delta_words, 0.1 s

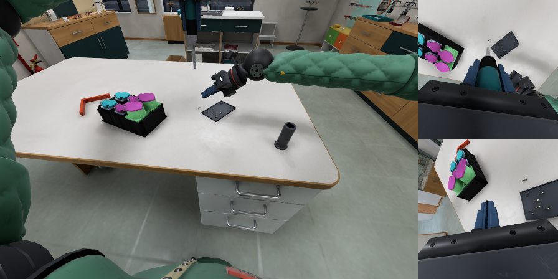R -14 299 529, -77 59 24, 57 47 68, 2. L -60 108 651, 1 100 0, 99 -1 -10, 36. Base. Camera 443, 0 72 70, 100 0 0

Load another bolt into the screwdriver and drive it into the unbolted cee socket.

R right 17 down 25 near 17 tipnear 11 cw 8 tipright 7 open 1 L up 1 close 6 B500500500
